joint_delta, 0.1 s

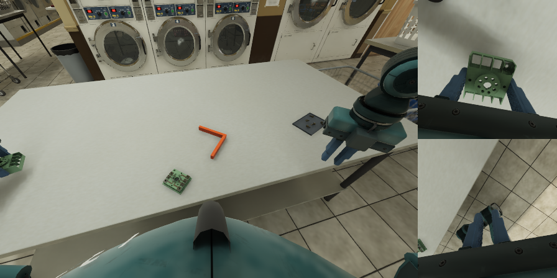R joints 111 74 -102 126 99 -93 -100, 350 -299 181, 1 0 -100, -47 -88 0, 17. L joints 93 78 -108 56 -80 78 98, 395 662 67, 0 0 -100, 85 53 0, 65. Torso joints 322. Base. Head 1 46. Camera 110 1 491, 69 1 -72, 1 -100 0

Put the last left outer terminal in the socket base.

L533551516655450527585494 B500500500
